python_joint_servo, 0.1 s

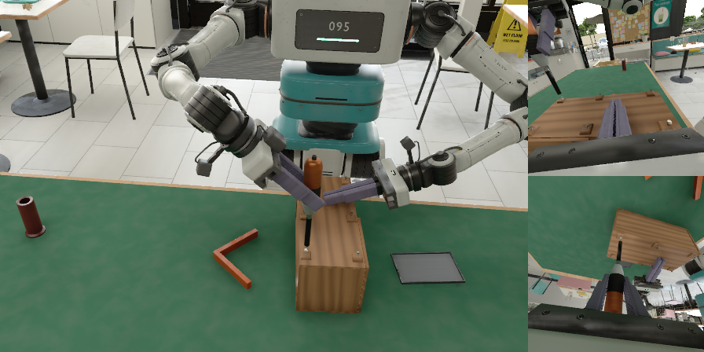R joints 82 23 -68 55 -65 85 111, 575 -40 287, -13 70 -71, -98 -18 0, 33. L joints 44 54 -77 110 -43 22 -88, 401 3 152, 16 -94 -29, -99 -17 -1, 2. Torso joints 389. Base. Camera 1275 -68 813, -82 -8 -57, -10 99 1
right.servo_j([1.431, 0.406, -1.193, 0.964, -1.126, 1.479, 1.937])
right.gripper.move(0.033)
left.servo_j([0.759, 0.937, -1.345, 1.914, -0.752, 0.389, -1.529])
left.gripper.move(0.002)
torso.move(0.389)
base.move(0.000, 0.000, 0.000)

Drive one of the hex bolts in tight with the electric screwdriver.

right.servo_j([1.432, 0.404, -1.192, 0.957, -1.125, 1.482, 1.935])
right.gripper.move(0.023)
left.servo_j([0.777, 0.937, -1.376, 1.906, -0.775, 0.381, -1.505])
left.gripper.move(0.006)
